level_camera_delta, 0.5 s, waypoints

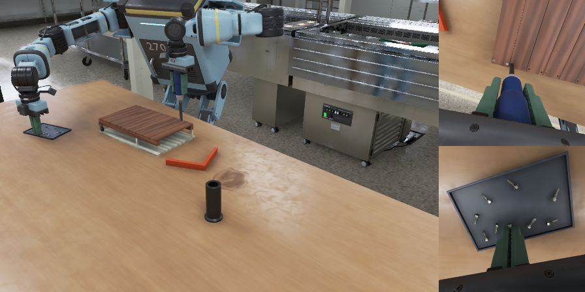R -677 604 1357, 0 100 1, 88 0 -48, 2. L -142 442 1347, 1 100 0, -79 1 61, 34. Base. Camera 619, 0 44 90, 100 0 0

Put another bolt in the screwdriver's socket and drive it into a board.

R499488499500500500501 L500506500500500500486 B500500500
